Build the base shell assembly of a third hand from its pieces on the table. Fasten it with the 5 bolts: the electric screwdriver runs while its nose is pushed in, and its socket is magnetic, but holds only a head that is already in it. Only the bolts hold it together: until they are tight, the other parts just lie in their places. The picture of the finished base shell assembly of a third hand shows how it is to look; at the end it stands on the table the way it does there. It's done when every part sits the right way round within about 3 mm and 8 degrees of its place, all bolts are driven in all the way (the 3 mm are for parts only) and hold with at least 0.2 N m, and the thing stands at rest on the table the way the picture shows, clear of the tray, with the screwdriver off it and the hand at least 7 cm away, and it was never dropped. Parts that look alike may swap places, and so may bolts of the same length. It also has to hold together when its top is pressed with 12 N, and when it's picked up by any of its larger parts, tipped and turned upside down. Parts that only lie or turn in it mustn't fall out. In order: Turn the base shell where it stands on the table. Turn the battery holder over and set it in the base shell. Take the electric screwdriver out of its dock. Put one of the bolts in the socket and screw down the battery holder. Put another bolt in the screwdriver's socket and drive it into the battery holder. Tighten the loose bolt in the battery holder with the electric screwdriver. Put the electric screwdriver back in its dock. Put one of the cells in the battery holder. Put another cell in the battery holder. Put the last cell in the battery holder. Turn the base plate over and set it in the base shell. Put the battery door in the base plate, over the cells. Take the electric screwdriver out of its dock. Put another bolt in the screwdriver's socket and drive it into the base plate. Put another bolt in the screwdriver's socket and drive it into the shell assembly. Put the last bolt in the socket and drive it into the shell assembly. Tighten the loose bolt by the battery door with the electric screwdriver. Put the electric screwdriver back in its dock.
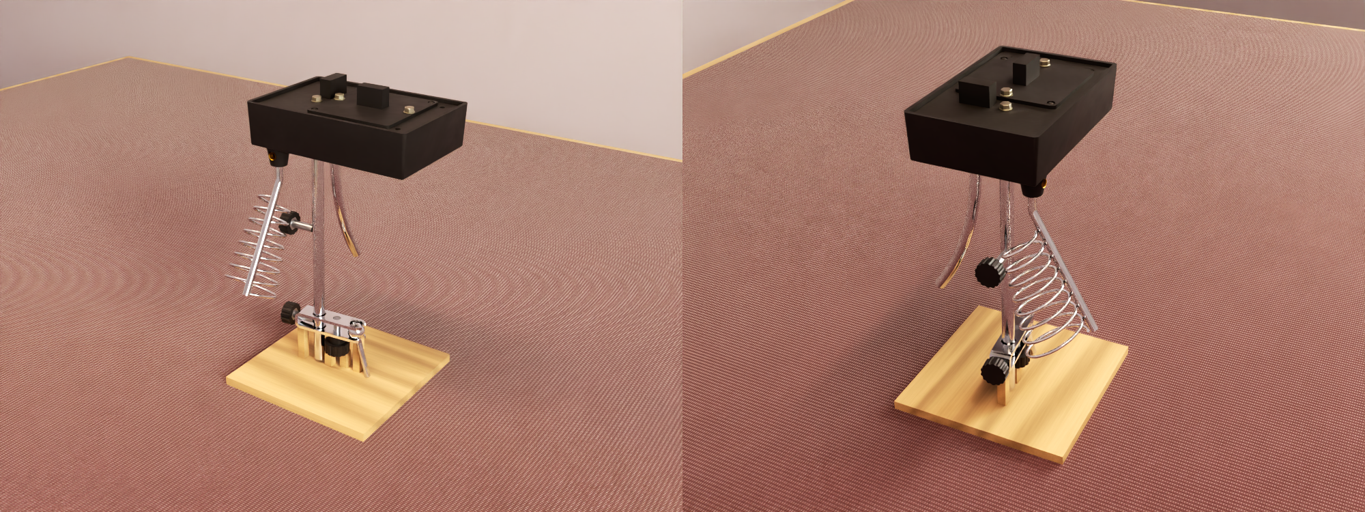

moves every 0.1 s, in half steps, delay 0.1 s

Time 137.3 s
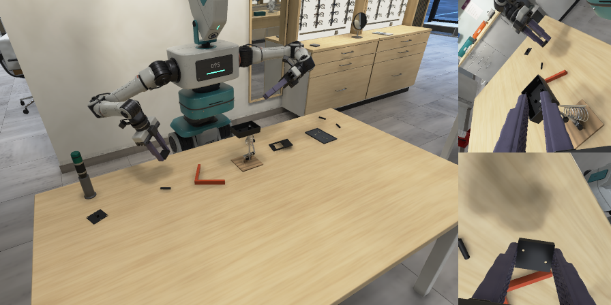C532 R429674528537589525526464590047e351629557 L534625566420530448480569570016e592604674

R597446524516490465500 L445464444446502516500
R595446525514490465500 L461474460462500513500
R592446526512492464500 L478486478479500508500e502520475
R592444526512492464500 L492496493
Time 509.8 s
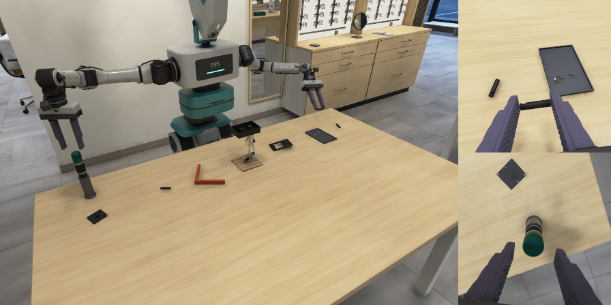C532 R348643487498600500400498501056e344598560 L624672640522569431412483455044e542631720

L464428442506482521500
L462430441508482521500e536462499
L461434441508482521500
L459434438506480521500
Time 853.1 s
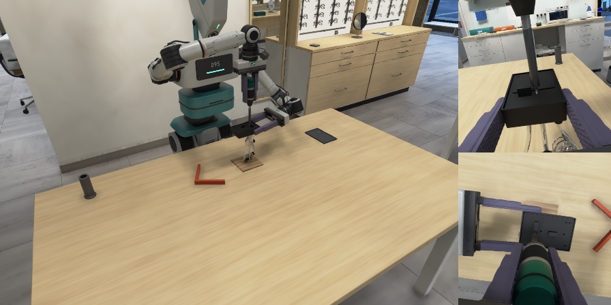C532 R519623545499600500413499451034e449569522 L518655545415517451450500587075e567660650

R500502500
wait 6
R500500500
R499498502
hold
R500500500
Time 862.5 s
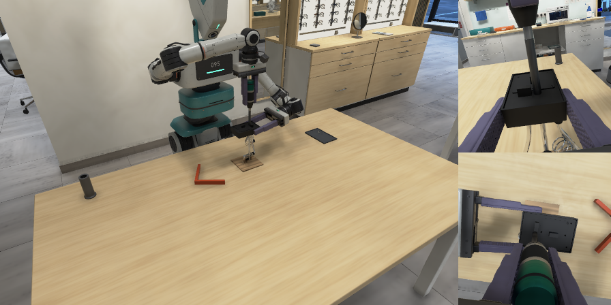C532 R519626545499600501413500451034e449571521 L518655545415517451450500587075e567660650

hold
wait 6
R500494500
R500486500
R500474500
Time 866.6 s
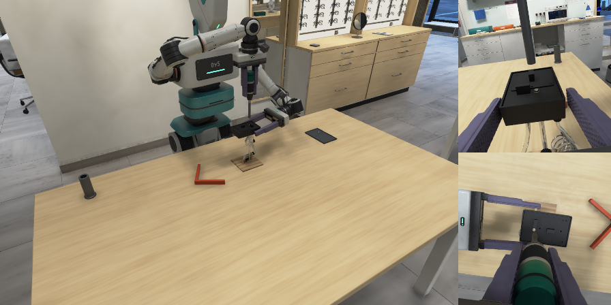C532 R518616545499600501413499451034e449566523 L518656545415518451450499587089e567660650

hold
hold
hold
hold
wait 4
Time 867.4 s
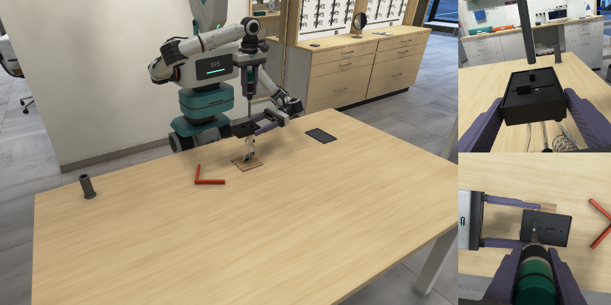C532 R518616545499600501413499451034e449566523 L518656545415518451450500587083e567660650

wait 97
R500496494500498500500 L503498503500500500514
R501494477501492496500 L517496512
R504494455502486494500 L534494519
R509496435505478491500 L549492529
R512502424506472489500 L563496540505500497493
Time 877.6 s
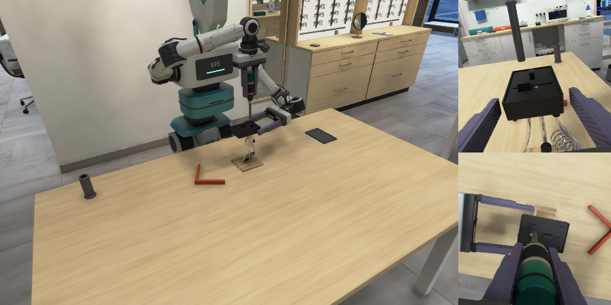C532 R519616538502600502417503444034e446569521 L524654548415518451450500587097e569658654

R515514421504468487500 L573510547514500490500
R516528419502468486500 L577524553523498482485
R515538421501468485500 L581536554529496476500
R512544424501468485500 L585544555532496473491
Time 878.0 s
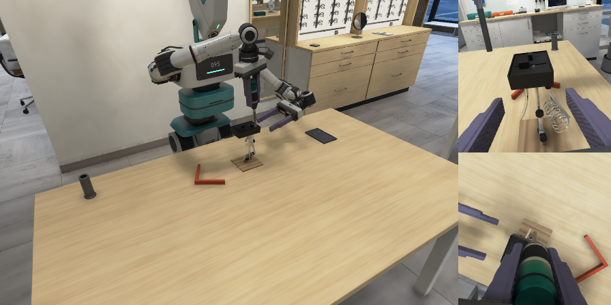C532 R523620520510599507433512426034e443577516 L540658559418532453448494586082e577649662

R510548430501470485500 L586546558532494473500
R507546439500472487500 L585546562530492472492
R504536457499478489500 L585544562531492470500
R500524475498488493500 L585542562531492470491
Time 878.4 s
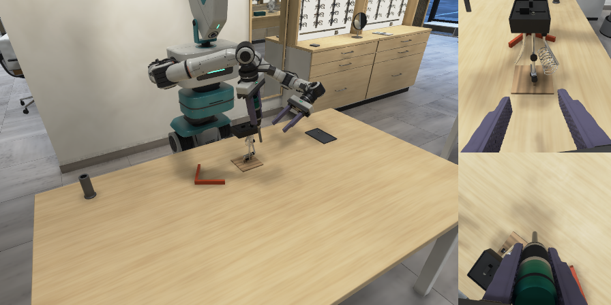C532 R525630507517598511451518415034e441584513 L557667570428556458443487581065e582640668

R499510489497494497500 L584540564530490472500
L582540563530488472492
R499496502500500500500 L584540559529488470500
L586538558528488467491
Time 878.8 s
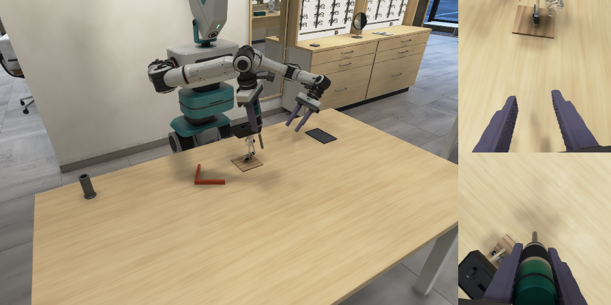C532 R525633503519598511457518412034e440586512 L578677585448581471432482571048e586629675

L588536558525486468500
R500498500 L590536559525486468492
L591536562526486466500
L587532562526486466492
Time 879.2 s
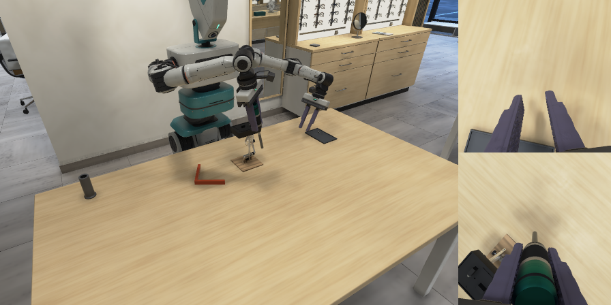C532 R525633503519597511457519412034e439586512 L595684596469593482422486561031e587625678

L583528561521486467500
L577526555518486470497
L560520541514490477500
L538514525509494486500
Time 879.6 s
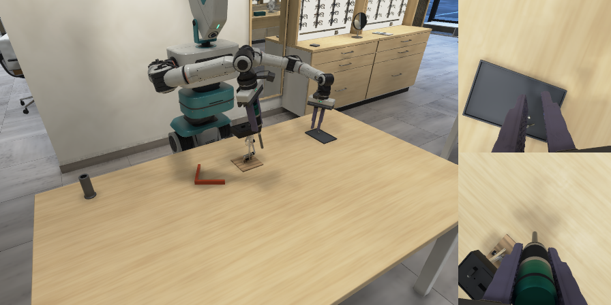C532 R525633503519597511457519412034e440586512 L613691609494600496414496551020e587621680

L517506512504496493500
hold
L500500500
hold
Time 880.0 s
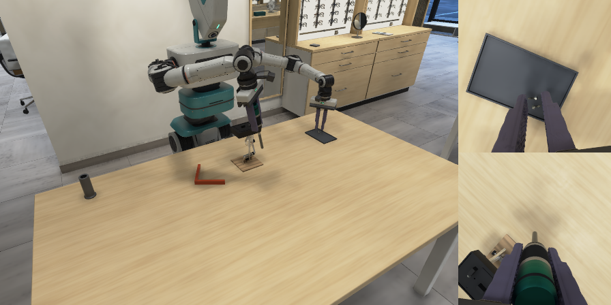C532 R525633503519597511457519412034e440586512 L618693613500600500412500548020e587621681

hold
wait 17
L501512498
L501526496
L501528498
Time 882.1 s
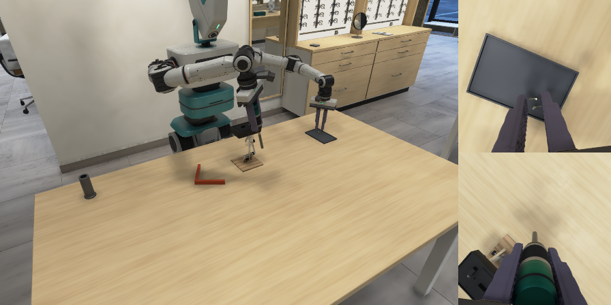C532 R525633503519597511457519412034e440586512 L619694613500600500412500548020e587622680

L503522499
L503516499
L500512500
L498508499
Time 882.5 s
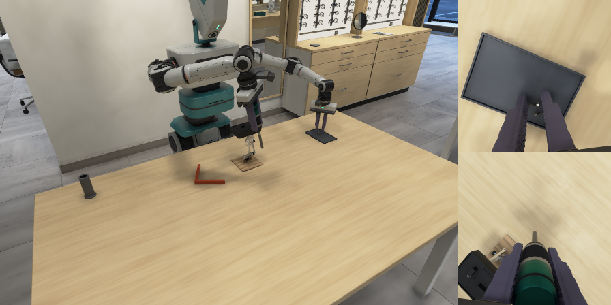C532 R525633503519597511457519412034e440586512 L619699612500600500412500548020e587624679

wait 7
L498502499
L498502499500500500490
hold
hold
hold
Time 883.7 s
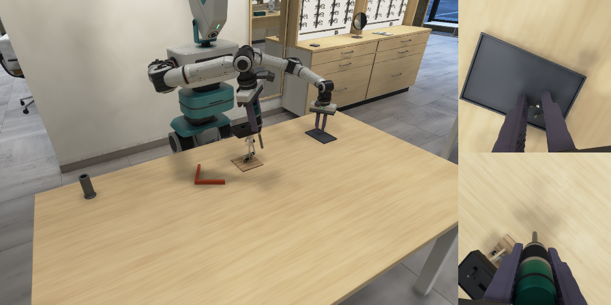C532 R525633503519597511457519412034e440586512 L619700612500600500412500548020e587624679

hold
hold
hold
L500502500500500500496
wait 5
L498500499
L499494496
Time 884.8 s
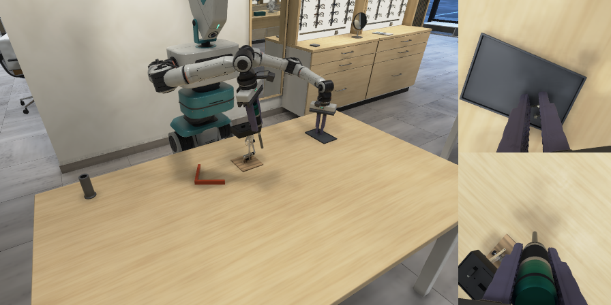C532 R525633503519597511457519412034e440586512 L619700612500600500412500548014e587624679

L501488490
L501492479
L501500473
L502506482
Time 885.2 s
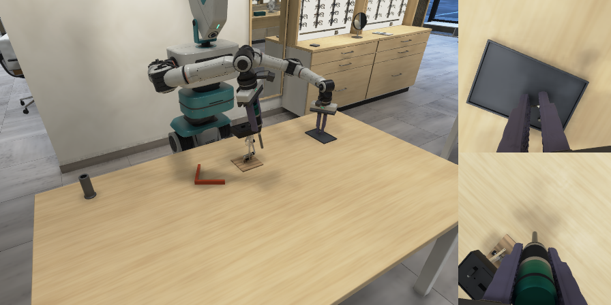C532 R525633503519598511457519412034e440586512 L619698608500600500412500548014e587626675

L500508494
L498506499
hold
hold
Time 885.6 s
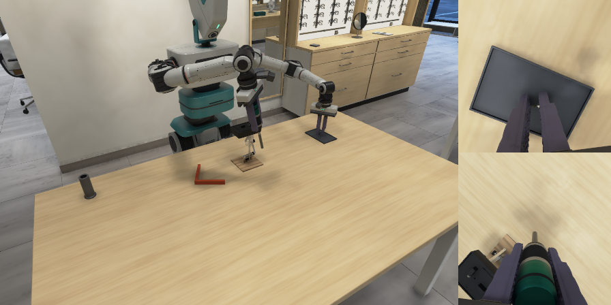C532 R525633503519597511457519412034e440586512 L619699607500600500412500548014e587627675

hold
hold
hold
hold
L500500500500500500514
L500500500500500500507
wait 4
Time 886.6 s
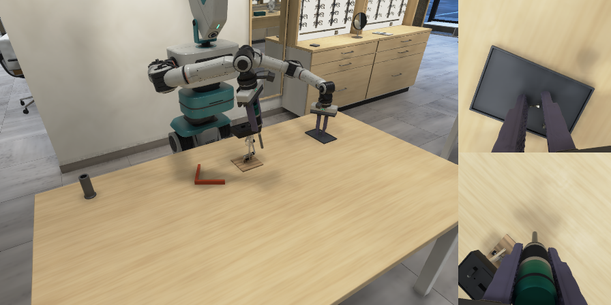C532 R525633503519597511457519412034e440586512 L619700607500600500412500548021e587627675

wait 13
L500496500500502500500
L500484500500504500500
L500476500500514500503
L502484501501536498503
L504492499499556497496
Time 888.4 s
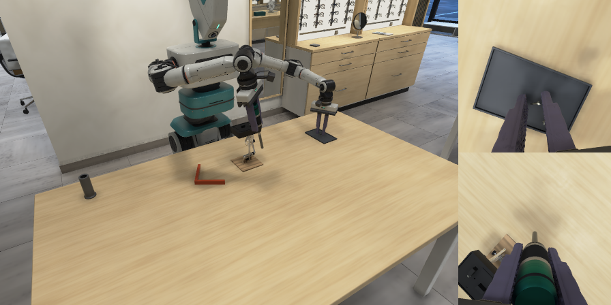C532 R525633503519597511457519412034e440586512 L619697607500600500415500552021e588626675

L506494500499572497500
L506494500501580498494
L504496499501584498500
L504496499499584497493
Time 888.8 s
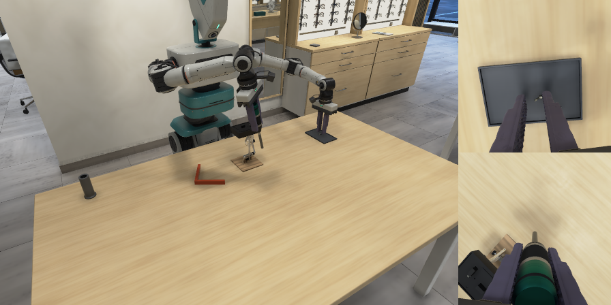C532 R525633503519597511457519412034e440586512 L620695607502600500452501588020e588624676

L504496499499584496500
L504496501501582496500
L506496500501578496500
L506496500501568496497
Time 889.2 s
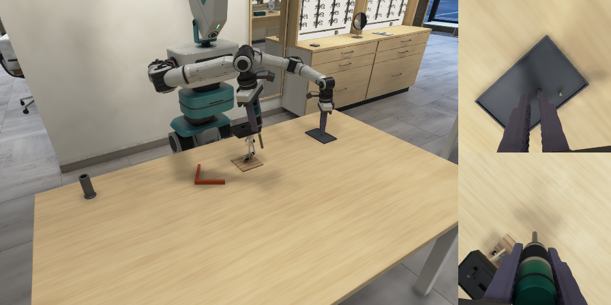C532 R525633503519597511457519412034e440586512 L622694607504600498521502598013e588622677

L504498501501550496500
L502498501501532498500
L502498501
hold
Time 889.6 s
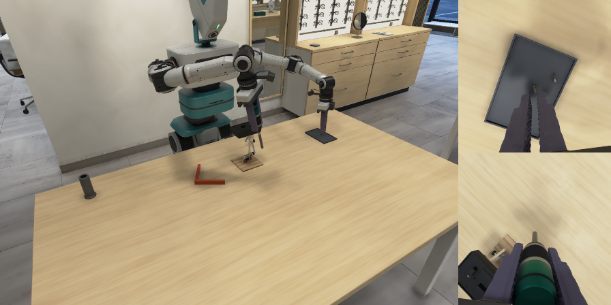C532 R525633503519597511457519412034e440586512 L623694607505600497552500586010e588621677

L500500500500500500500
hold
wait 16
L500512500502502501500
L500524500502504501500
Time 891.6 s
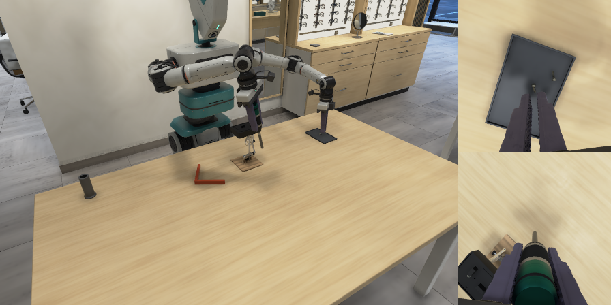C532 R525633503519597511457519412034e440586512 L623694607505600497553500585010e588621677

L500524500500504500500
L500518500
L498514499
L498510499
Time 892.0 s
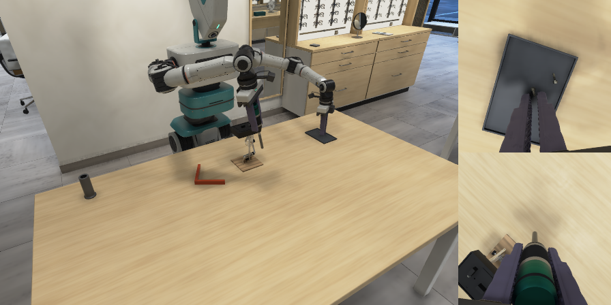C532 R525633503519597511457519412034e440586512 L623698607505600497555500584010e588623676

L499506502
hold
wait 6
L499500502
L501500503500502500491
